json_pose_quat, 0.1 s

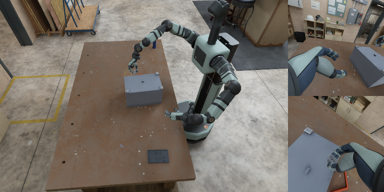R 647 -125 265, -21 38 -90, 88 -33 -34, 22, tips 13 21 104, 20 55 105, 5 55 105, -8 36 49. L 544 362 282, -5 -86 -50, -100 5 2, 46, tips 13 -9 105, 20 -68 105, 5 -68 105, -9 -34 55. Base. Camera 959 990 1251, -22 -63 -75, -94 33 0
{"right": {"position": [0.647, -0.125, 0.265], "rotation": [0.222, -0.816, -0.534, -0.019], "gripper": 0.022, "thumb": [0.013, 0.021, 0.104], "index": [0.020, 0.055, 0.105], "middle": [0.005, 0.055, 0.105], "ring": [-0.008, 0.036, 0.049]}, "left": {"position": [0.544, 0.362, 0.282], "rotation": [0.367, 0.601, -0.625, 0.337], "gripper": 0.046, "thumb": [0.013, -0.009, 0.105], "index": [0.020, -0.068, 0.105], "middle": [0.005, -0.068, 0.105], "ring": [-0.009, -0.034, 0.055]}, "base": [0.000, 0.000, 0.000]}

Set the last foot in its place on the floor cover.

{"right": {"position": [0.675, -0.142, 0.256], "rotation": [0.144, -0.808, -0.571, -0.013], "gripper": 0.007, "thumb": [0.013, 0.029, 0.103], "index": [0.019, 0.051, 0.104], "middle": [0.005, 0.051, 0.103]}, "left": {"gripper": 0.047, "thumb": [0.013, -0.010, 0.105], "ring": [-0.009, -0.034, 0.056]}}
